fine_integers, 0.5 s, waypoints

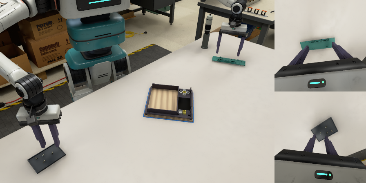R 501 -359 48, 0 0 -100, -38 -93 0, 40. L 299 690 65, 1 0 -100, -72 -69 -1, 104. Base. Camera 1157 -319 718, -71 35 -61, 45 89 -1
50095,-35942,4757,-30786,6069,-23,3991,29869,69034,6534,-28840,12359,-76,10421,0,0,0

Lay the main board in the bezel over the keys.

50081,-35909,4762,-30784,6071,-19,3991,30392,68710,2652,-28785,12482,-76,10393,1,0,0
